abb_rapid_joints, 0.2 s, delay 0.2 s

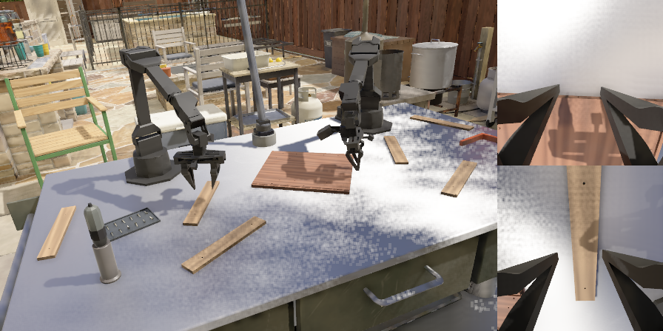R joints 21 3 120 0 57 50, 366 -353 58, 0 0 -100, -48 -88 0, 54. L joints 44 33 79 -8 70 98, 431 150 37, 8 10 -99, 78 -62 0, 50. Camera 1384 -551 574, -86 29 -41, 35 93 -8
T_ROB_R: MoveAbsJ [20.9,3.0,119.8,0.0,57.1,49.6], vmax, fine, tool0;
T_ROB_R: g_MoveTo 54.0;
T_ROB_L: MoveAbsJ [43.9,32.7,78.5,-8.1,69.6,98.3], vmax, fine, tool0;
T_ROB_L: g_MoveTo 50.0;

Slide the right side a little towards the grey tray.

T_ROB_R: MoveAbsJ [19.3,3.5,121.4,0.3,55.3,49.1], vmax, fine, tool0;
T_ROB_R: g_MoveTo 54.1;
T_ROB_L: MoveAbsJ [43.9,32.9,78.6,-8.2,69.8,98.8], vmax, fine, tool0;
T_ROB_L: g_MoveTo 50.5;
